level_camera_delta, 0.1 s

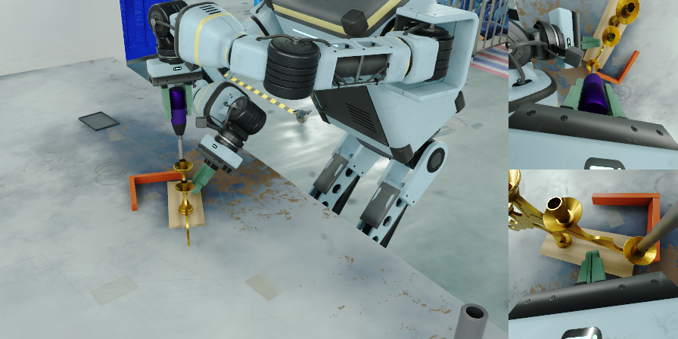R -136 659 1108, -58 71 -40, -57 0 82, 0. L -171 490 1166, 2 100 -2, -92 1 -39, 36. Base. Camera 1442, 0 48 88, 100 -1 0

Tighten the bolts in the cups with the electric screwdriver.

R500500500500500500505 L500500500500500500464 B500500500
